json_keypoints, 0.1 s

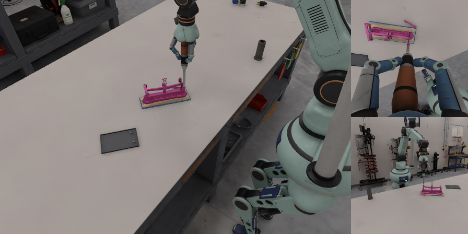R 497 37 232, 0 -1 -100, -87 -49 1, 23, tips 0 -25 144, 15 7 142, -15 7 143. Base. Camera -11 782 836, 41 -55 -73, -80 -60 -1
{"arm": {"points": [497.2, 37.6, 351.7, 515.6, 47.0, 231.6, 478.4, 26.1, 231.9], "thumb": [0.0, -25.1, 144.1], "index": [14.8, 7.3, 141.8], "middle": [-14.7, 7.1, 142.5]}, "base": [0.0, 0.0, 0.000]}

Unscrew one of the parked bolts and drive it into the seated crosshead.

{"arm": {"points": [497.1, 37.6, 352.5, 508.8, 43.3, 232.5, 484.9, 29.8, 232.6], "thumb": [-1.0, 3.4, 127.7], "index": [-0.2, -5.8, 129.9], "middle": [5.2, -13.0, 124.7]}, "base": [0.0, 0.1, 0.000]}
